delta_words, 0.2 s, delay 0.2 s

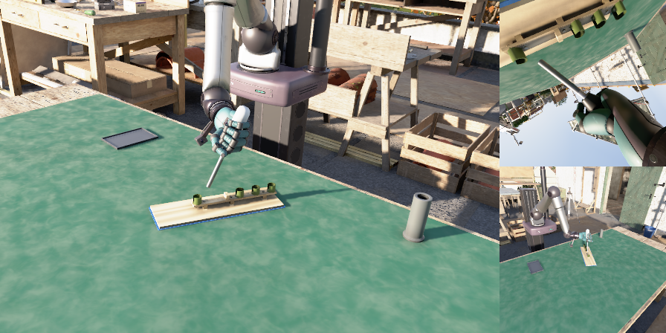R -46 417 946, -32 -19 -93, 83 40 -37, 0, tips 35 65 102, 20 39 67, 6 38 67, -9 32 64, -22 31 61. Base. Camera 604, 2 44 90, 100 -5 0

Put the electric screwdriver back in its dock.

R right 69 up 31 near 9 tipaway 3 ccw 8 tipright 5t500501499i500508491m500510492r499510491l501509488 B500500500
